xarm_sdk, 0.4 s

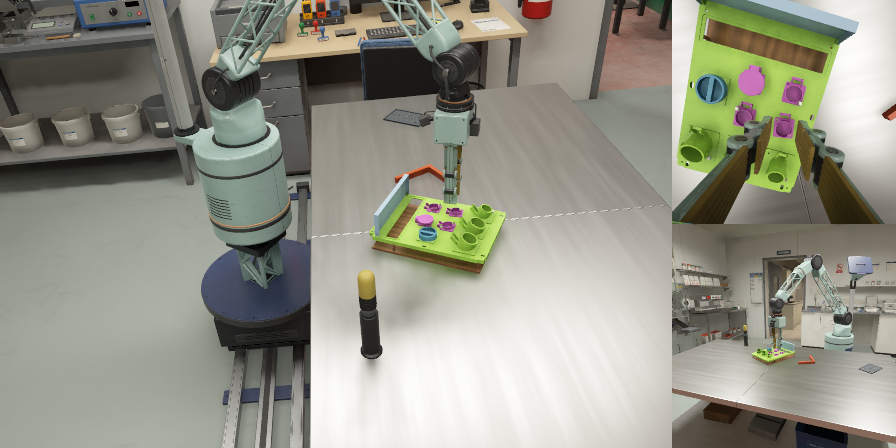R -23 -782 871, -1 0 -100, 97 24 -1, 36. Base. Camera -1257 -1310 1708, 66 49 -57, 55 -83 -9
arm.set_servo_cartesian([-23.1, -781.7, 871.5, -179.6, -0.1, 103.8])
arm.set_gripper_position(174)
base.move(0.0, 0.0, 0.0)

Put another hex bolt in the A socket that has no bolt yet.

arm.set_servo_cartesian([-23.1, -781.7, 861.5, -180.1, 0.0, 104.8])
base.move(-0.2, -0.1, 0.0)
